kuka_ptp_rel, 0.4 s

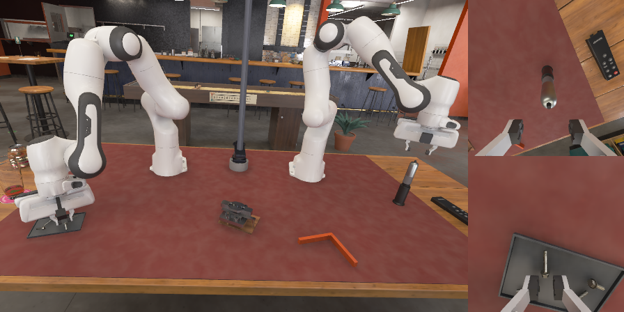R joints -36 28 5 136 16 14 -84, 490 -617 25, 10 7 -99, 59 -81 0, 17. L joints -52 -18 -6 150 -3 48 94, 273 708 257, -1 0 -100, 50 87 0, 55. Camera 1167 -93 597, -91 5 -41, 3 100 6

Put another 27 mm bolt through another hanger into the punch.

R: PTP_REL {A1 -0.13, A2 1.18, A3 0.22, A4 -0.33, A5 0.18, A6 -0.84, A7 -0.04}
